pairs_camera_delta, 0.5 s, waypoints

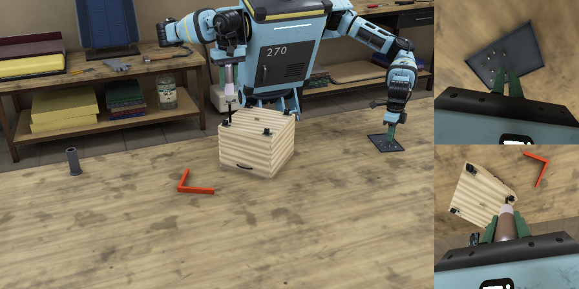R 41 -218 1502, 5 88 47, -95 19 -25, 32. L 705 -29 1751, 4 88 47, 61 -40 69, 10. Base. Camera 1622, -5 -88 -47

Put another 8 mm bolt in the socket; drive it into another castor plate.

R: position x=-1 y=+1 z=+1 grip=-32 | L: position x=+0 y=+0 z=+0 | base forward=+0 left=+0 turn_left=+0.0
